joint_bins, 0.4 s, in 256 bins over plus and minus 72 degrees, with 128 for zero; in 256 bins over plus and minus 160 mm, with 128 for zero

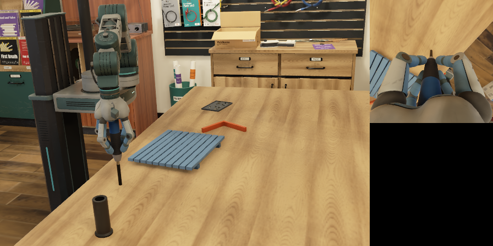R joints 19 52 46 73 0 62 123, 380 -507 896, 0 0 -100, -98 22 0, 36, tips 0 -28 157, 27 0 158, 0 28 158, -28 0 157. Torso joints 593. Base. Camera 994 -1666 1400, -30 90 -32, 95 30 -5

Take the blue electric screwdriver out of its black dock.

128 128 128 128 128 128 128 33 128 134 126 118 128 124 128 118 124 138 128 124 128 128 128 128
